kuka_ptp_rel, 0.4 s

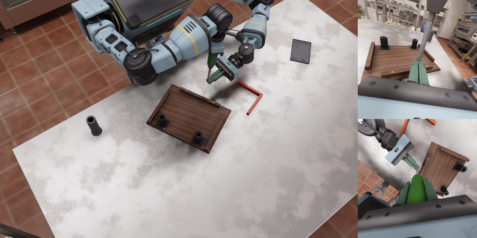R joints 133 4 -78 92 -78 102 -149, 426 55 1025, -1 0 -100, 86 -50 -1, 33. L joints 83 56 -77 115 -37 32 -84, 423 63 865, -1 -98 -21, -100 1 0, 1. Torso joints 354. Base. Camera 986 -524 1961, -39 29 -88, 59 81 1

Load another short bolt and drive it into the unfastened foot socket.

R: PTP_REL {A1 -1.30, A2 0.30, A3 -0.02, A4 0.99, A5 -1.13, A6 -0.31, A7 -6.93}
R: GRIP(0.0)
L: GRIP(0.2)
